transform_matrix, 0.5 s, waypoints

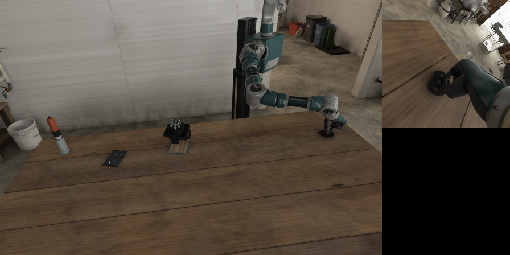R 591 -175 30, 0 0 -100, 22 97 0, 2, tips 17 35 123, 16 58 124, 7 45 62, -10 43 56, -21 42 51. Base. Camera 888 -1326 761, -64 53 -56, 66 75 -6
matrix: -0.974 0.225 -0.003 0.591 0.225 0.974 -0.002 -0.175 0.003 -0.003 -1.000 0.030; gripper: 0.002; thumb: 0.017 0.035 0.123; index: 0.016 0.058 0.124; middle: 0.007 0.045 0.062; ring: -0.010 0.043 0.056; little: -0.021 0.042 0.051
base: 0.000 0.000 0.000

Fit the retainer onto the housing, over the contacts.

matrix: -0.929 0.370 -0.005 0.606 0.370 0.929 0.001 -0.194 0.005 -0.001 -1.000 0.073; gripper: 0.000; thumb: 0.017 0.042 0.121; index: 0.017 0.050 0.122; middle: 0.007 0.045 0.063; little: -0.021 0.041 0.051
